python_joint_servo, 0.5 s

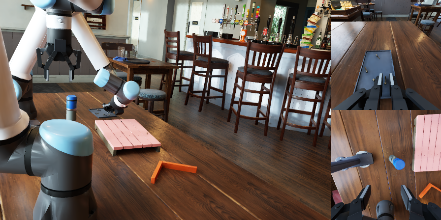R joints 58 -21 116 96 90 -22, 125 -60 1044, 0 0 -100, 98 -17 0, 64. L joints 21 26 121 120 141 -57, 470 318 797, 2 83 -56, 100 -2 0, 13. Camera -118 -1096 1239, 52 81 -27, 85 -52 10
right.servo_j([1.019, -0.366, 2.033, 1.675, 1.574, -0.376])
right.gripper.move(0.064)
left.servo_j([0.372, 0.453, 2.115, 2.097, 2.464, -0.991])
left.gripper.move(0.013)

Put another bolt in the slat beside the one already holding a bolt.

left.servo_j([0.372, 0.482, 2.121, 2.131, 2.464, -0.992])
